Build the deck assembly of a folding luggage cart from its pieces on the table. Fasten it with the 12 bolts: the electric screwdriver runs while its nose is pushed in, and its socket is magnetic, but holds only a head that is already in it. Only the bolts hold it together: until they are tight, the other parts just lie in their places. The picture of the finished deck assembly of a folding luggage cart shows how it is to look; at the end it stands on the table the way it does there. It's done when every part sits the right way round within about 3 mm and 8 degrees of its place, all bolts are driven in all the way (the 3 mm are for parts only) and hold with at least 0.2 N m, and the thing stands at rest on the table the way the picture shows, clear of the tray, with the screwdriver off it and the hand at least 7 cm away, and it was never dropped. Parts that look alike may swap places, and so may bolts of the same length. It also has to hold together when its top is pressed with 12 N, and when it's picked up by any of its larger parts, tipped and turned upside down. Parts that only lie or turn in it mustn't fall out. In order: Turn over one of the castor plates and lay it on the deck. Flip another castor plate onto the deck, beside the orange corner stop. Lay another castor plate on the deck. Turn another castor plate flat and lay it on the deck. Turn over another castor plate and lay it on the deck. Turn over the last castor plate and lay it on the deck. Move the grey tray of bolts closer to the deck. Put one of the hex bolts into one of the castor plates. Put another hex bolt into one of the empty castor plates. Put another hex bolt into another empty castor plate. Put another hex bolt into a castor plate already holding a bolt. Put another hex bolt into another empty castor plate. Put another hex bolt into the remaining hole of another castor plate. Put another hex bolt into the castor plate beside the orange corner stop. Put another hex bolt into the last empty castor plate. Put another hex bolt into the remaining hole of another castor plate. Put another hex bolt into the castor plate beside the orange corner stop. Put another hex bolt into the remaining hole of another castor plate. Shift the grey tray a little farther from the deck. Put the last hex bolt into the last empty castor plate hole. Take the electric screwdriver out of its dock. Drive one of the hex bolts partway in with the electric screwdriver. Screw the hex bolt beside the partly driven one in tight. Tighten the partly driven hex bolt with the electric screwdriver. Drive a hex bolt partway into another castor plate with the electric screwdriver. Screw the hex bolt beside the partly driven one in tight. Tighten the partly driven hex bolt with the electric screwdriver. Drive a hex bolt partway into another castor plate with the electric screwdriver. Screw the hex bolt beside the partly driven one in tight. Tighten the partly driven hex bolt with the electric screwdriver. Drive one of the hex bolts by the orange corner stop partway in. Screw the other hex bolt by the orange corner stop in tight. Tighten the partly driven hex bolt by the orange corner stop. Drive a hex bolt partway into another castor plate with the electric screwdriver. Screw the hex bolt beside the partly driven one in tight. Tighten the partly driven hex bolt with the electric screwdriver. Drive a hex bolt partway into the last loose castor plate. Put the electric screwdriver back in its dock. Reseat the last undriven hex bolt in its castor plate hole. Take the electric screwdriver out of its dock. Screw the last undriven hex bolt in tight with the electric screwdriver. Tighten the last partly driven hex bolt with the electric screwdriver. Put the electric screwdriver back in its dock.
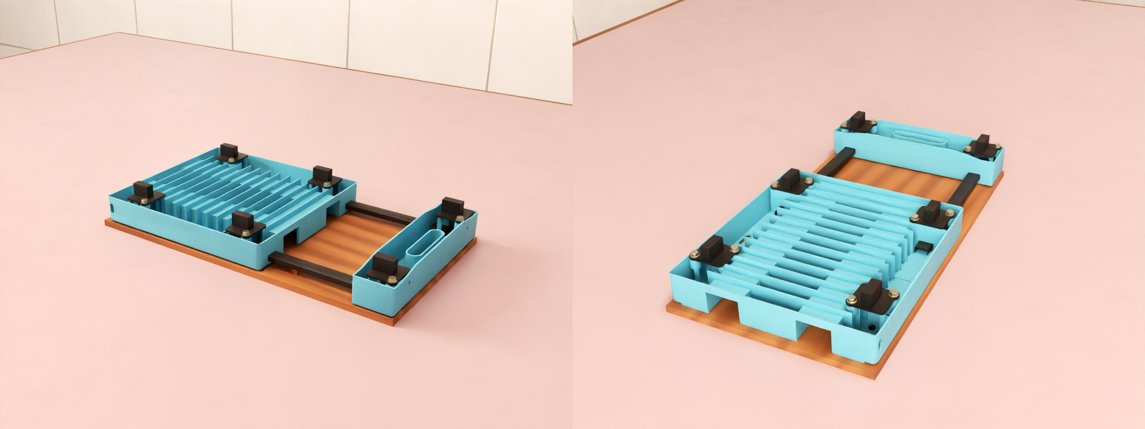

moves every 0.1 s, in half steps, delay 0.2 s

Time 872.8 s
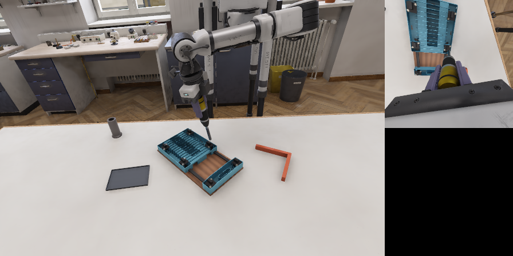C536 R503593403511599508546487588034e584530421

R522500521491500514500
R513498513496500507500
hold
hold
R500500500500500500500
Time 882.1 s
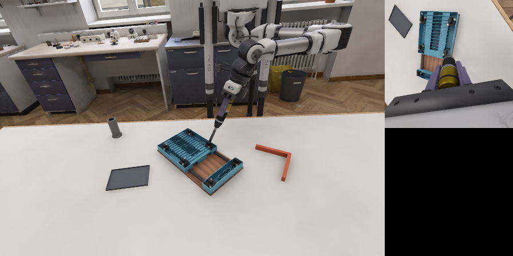C536 R520603412457590493540526588034e627554452

R499486502500500500500
R492470504501500498500
R483456504504500495500
R461458506510502488500
R438470508515504482500
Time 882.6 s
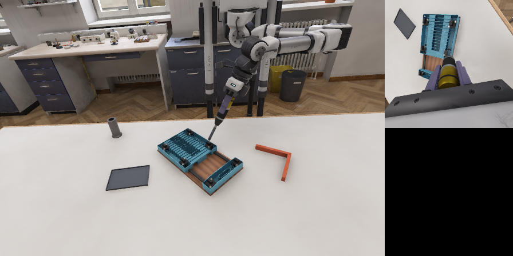C536 R519598413458591494541525588034e626551451

R424484512518504476500
R419494516518502476500
R425500515516502477500
R437504513514502480500
R454504508509502486500
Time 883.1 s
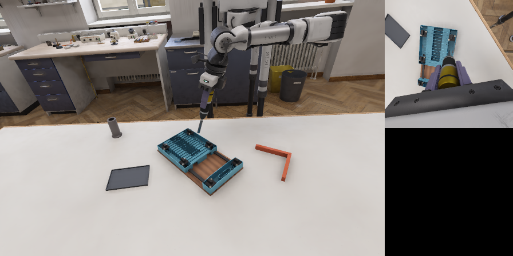C536 R500594416478597509546502589033e602538428

R469502506506502492500
R485500503
hold
R500498500500500500500
hold
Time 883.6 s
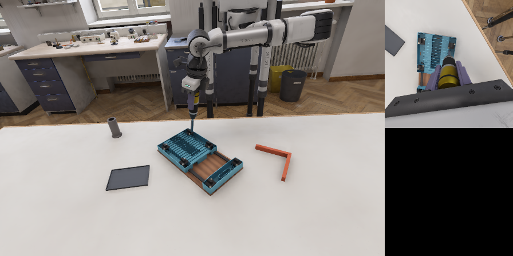C536 R493595417485598515547494588033e591536422

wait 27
R500500503
R498500506
R495504509496500502500
R492508516493500502500
R493512518493498502500
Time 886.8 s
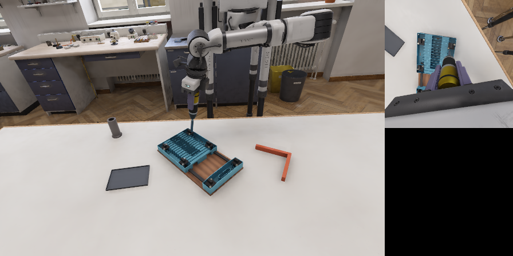C536 R492596418485598514547495588033e590536422

R493514512496500502500
R496512505
R499508502499500502500
R500504500
hold
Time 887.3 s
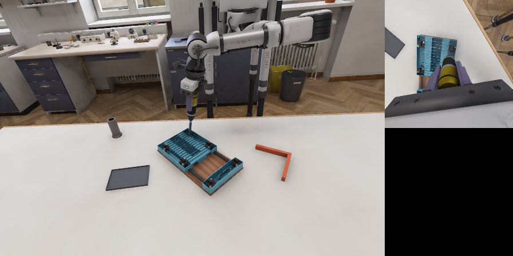C536 R491599421484598510547499588033e590536422

hold
hold
hold
hold
hold
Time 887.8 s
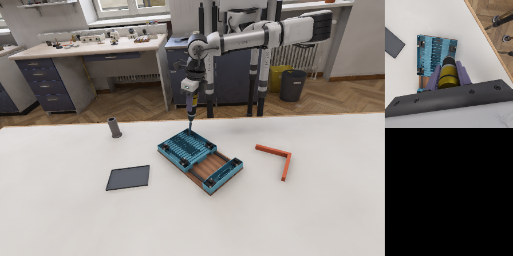C536 R491599421483598510547499589033e590537422

hold
R500500500501492498500
R500500500504476498500
R500500500507454495500
R500500500511430493500
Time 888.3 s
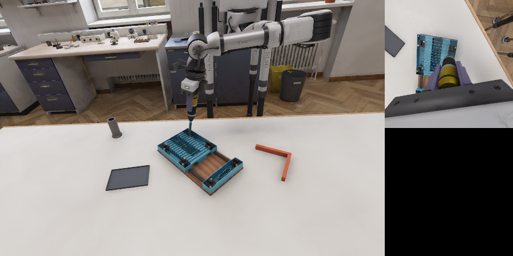C536 R491599421483598510539497592033e590536422

R500500500514414493500
R500500500515408492500
R500500500515410492500
R500498500512416492500
R500498500509434492500
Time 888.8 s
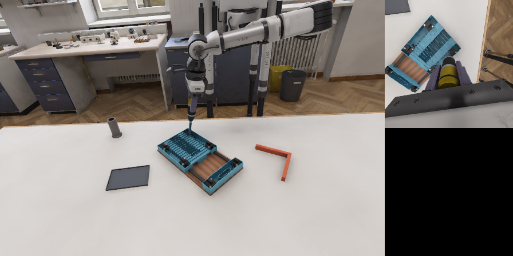C536 R490600421483598509466486593033e589529424

R501498498505464497500
hold
hold
R500498500
R500498500498500499500
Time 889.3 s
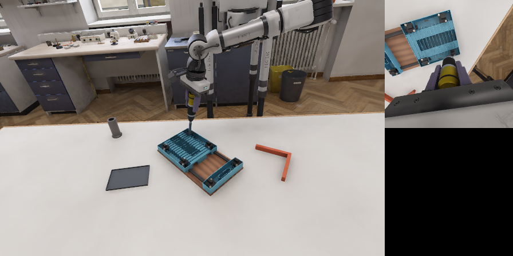C536 R491600421483598509439483578033e589525425

hold
hold
R496498502497500495500e490504494
R485498508493500486500e464504483
R476498514490500481500e442504475
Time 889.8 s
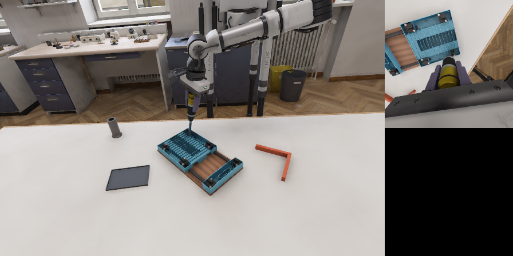C536 R490600421484598508439484578033e588525424

R473498517487500478500e434504473
R478500513489500483500e443508478
R489502507495500491500
R497506500500506497500
R501512498500518500500
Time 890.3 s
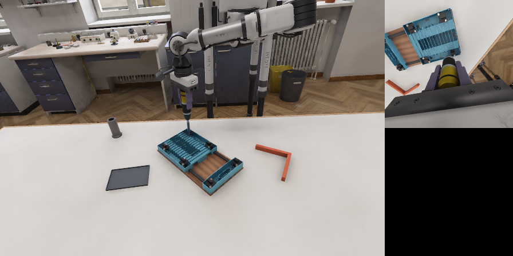C536 R485599424499600499438500578033e574527419

R500512500500532500500
R500510500500548500500
R500508500500562500500
R500508500500572500500
R500506500500578500500
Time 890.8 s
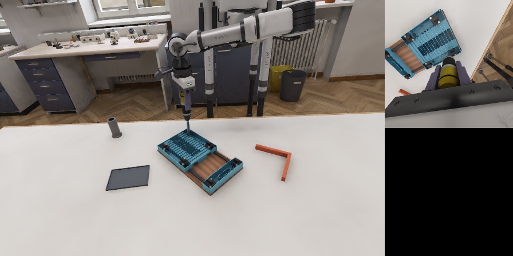C536 R485600424499600499468500595033e575530418

R500506500500580500500
R501506498500576500500
R501506498500570500500
R501506498500554500500
R500504500500530500500
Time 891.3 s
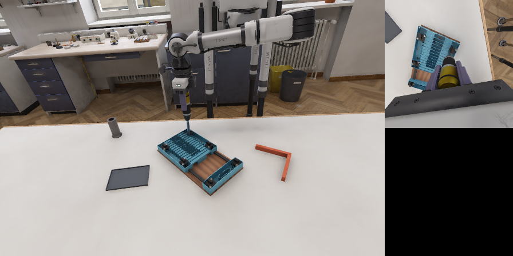C536 R485600424499600500535500594033e575534417

R500502500
R500500500
hold
hold
R500502500
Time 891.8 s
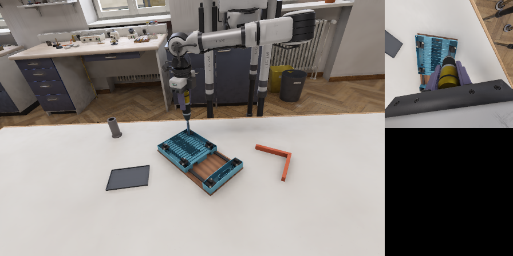C536 R485600424499600501546500589033e575535417

hold
hold
hold
hold
hold
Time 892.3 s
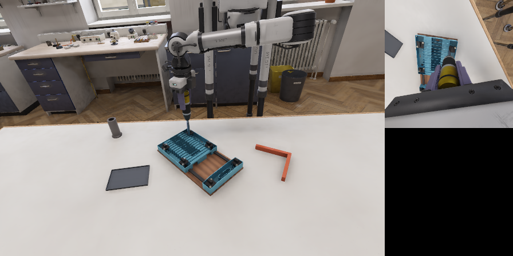C536 R485600424499600501546500589033e575535417

hold
hold
hold
hold
hold
hold
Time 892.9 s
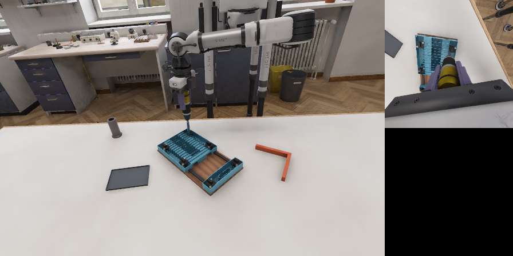C536 R485600424499600501546500589033e575535417

hold
R503504497502500501500
R508504491508500506500
R514504483515500513500
R523506475520500520500
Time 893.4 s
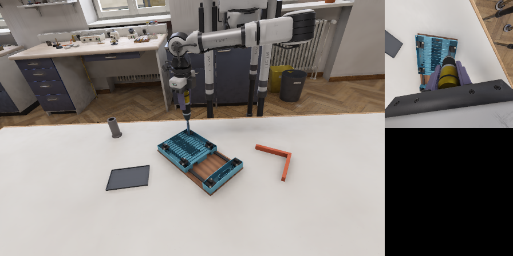C536 R485600424498600502547499589033e577536417

R527508471525500523500
R528510469526500525500
R524512471526500522500
R522514474523500519500
R517512480518500515500
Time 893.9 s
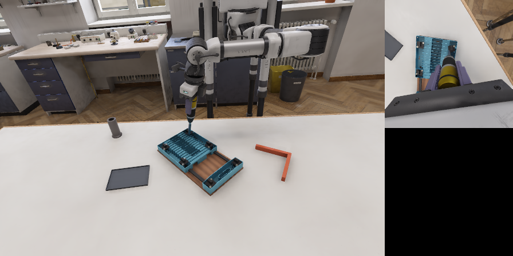C536 R491601417480595522547490587033e593551421

R512506489509500511500
R504500495505500504500
R500488500
R499474504498500499500
R501462514491500498500
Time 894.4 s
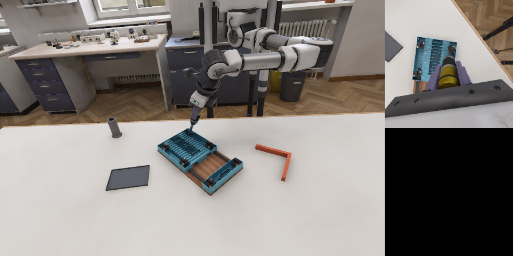C536 R494602413471590533549484586033e596556423

R502462528484502494500
R502472544475502489500
R502484554469502487500
R500494552471502488500
R502498544476500491500
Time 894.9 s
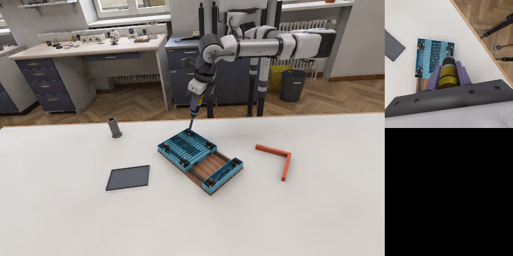C536 R495595420477595520549494587033e597545424

R501500530485500493500
R500498518493500496500
hold
hold
hold
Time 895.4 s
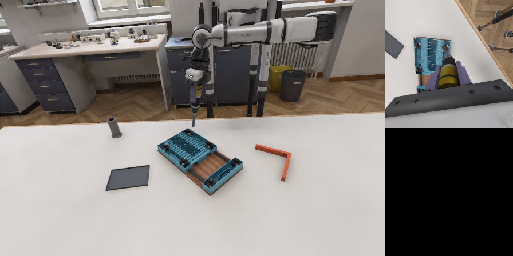C536 R495595429484599504549505587033e595538424

hold
hold
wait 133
R500494500498500499500
R499484502
R489470504
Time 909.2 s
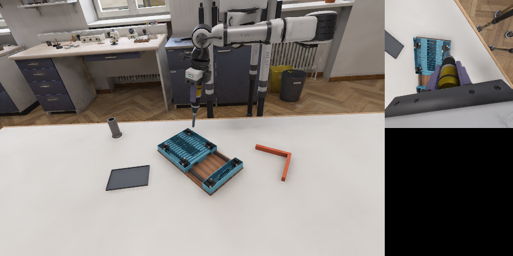C536 R495594429484599504549505587033e595537424

R471456504500496500500
R448450506501492498500
R427454509501486496500
R410462514501480496500
R403472516501476496500
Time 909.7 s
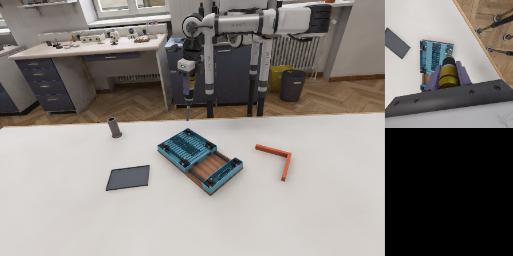C536 R485584430486599503544503590033e583530421

R402478514501476496500
R400484513501478496500
R399490515501480496500e387512486
R399494515501478496500e384526489
R398498513501478496500
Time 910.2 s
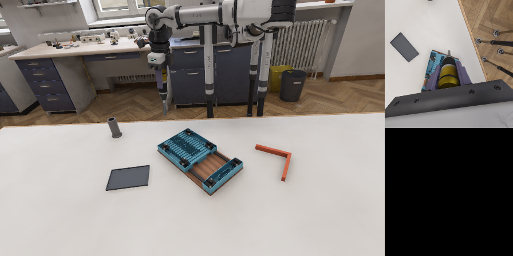C536 R459579434490599502525500597033e553524417

R398500513501480496500
R399500515500480497500
R399502515500480497500
R398504513500480497500
R398504513500480497500
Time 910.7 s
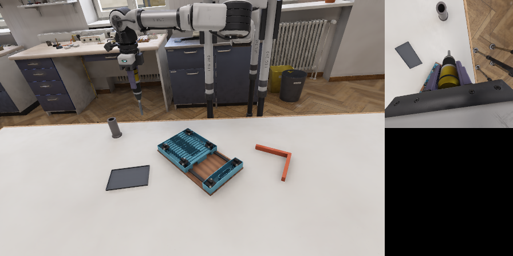C536 R431579438494600502506499600033e524525421

R400506513498480496500
R400510513498480496500
R406518513498482499500
R417528512498484499500
R438544508498488499500
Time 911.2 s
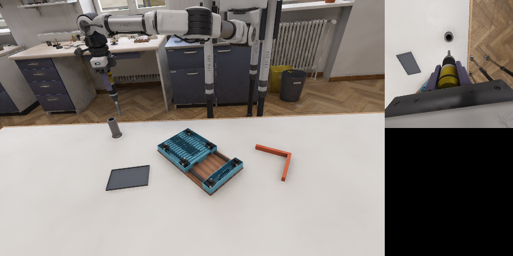C536 R405582442498600501487499599033e496529435

R468560504498494499500
R491570498
R501568496
R501558496
R501544498
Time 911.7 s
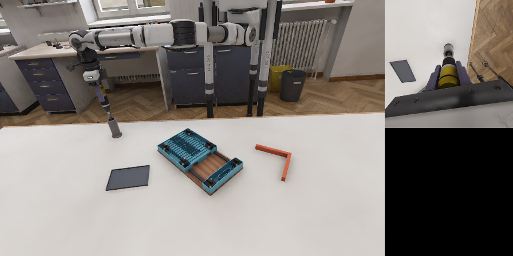C536 R396598443499600500482500598033e487538441

R503534500
R503522500
R501516498
R500510500
R500506500
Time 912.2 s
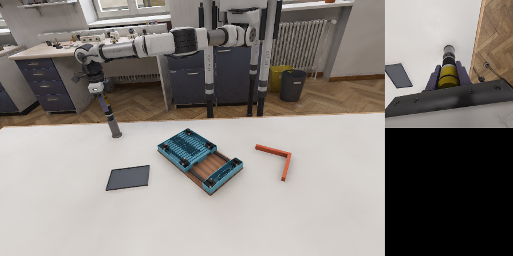C536 R397607443499600500482500598033e488543439

hold
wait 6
R501502498500500500525
hold
hold
hold
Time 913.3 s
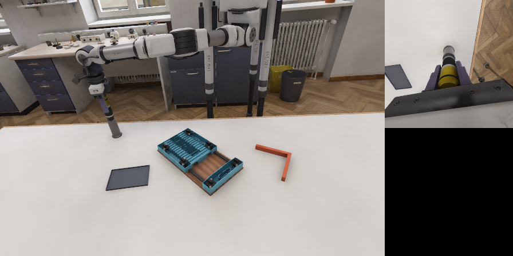C536 R397607443498600501482499598035e488543439

hold
hold
hold
R500494500
R500484500
R500470500
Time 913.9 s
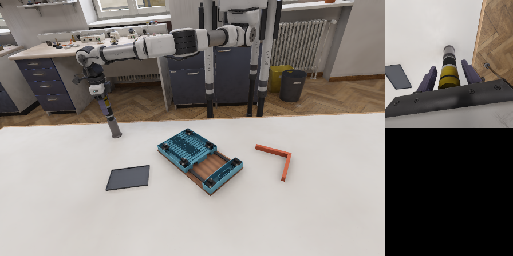C536 R397607443499600500482499598058e488543439

R500458500
R502442501
R503432503
R502430501
R500440500
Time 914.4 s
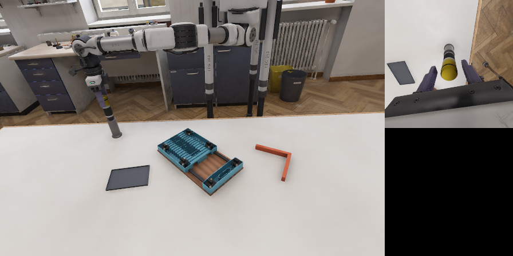C536 R397595443498600500482499598058e488537440

R500458500
R500474500
hold
R500498500
R500500500
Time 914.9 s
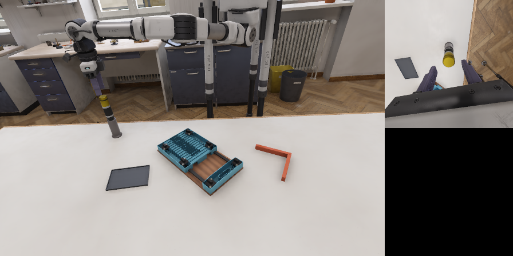C536 R397585443499600500482499598058e488532442

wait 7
R500500500500500500460
R508504499500500500460
R520510498500500500460
R538516495500500500460
R556524492500498500500
R576530490500494500500
